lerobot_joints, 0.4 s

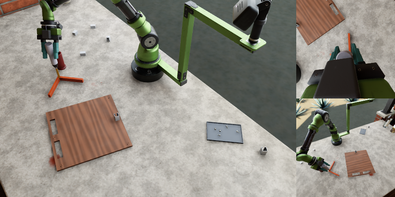R joints 23 27 -26 96 24 86 -142, 402 -202 172, 37 43 -82, 76 -64 1, 39. Camera 659 857 970, -41 -54 -74, -79 61 0
{"j1.pos": 22.5, "j2.pos": 27.0, "j3.pos": -26.2, "j4.pos": 95.6, "j5.pos": 23.7, "j6.pos": 86.3, "j7.pos": -142.2, "grip.pos": 41}

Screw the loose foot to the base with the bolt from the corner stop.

{"j1.pos": 23.3, "j2.pos": 27.5, "j3.pos": -25.6, "j4.pos": 94.6, "j5.pos": 22.5, "j6.pos": 87.9, "j7.pos": -143.9, "grip.pos": 1}
